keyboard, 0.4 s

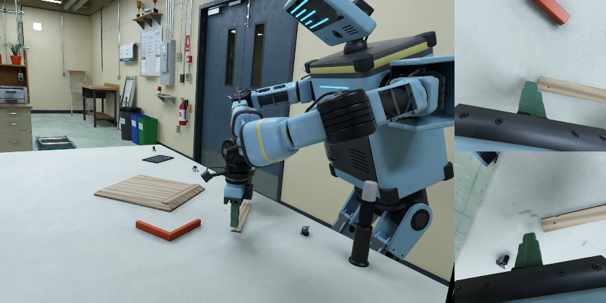R 97 381 1142, -1 100 -4, -20 -4 -98, 0. L 44 381 867, 1 100 3, 20 -3 98, 0. Base. Camera 419, 1 20 98, 100 -6 0

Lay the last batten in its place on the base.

R> d3 f15 s10 L> d2 f19 w2
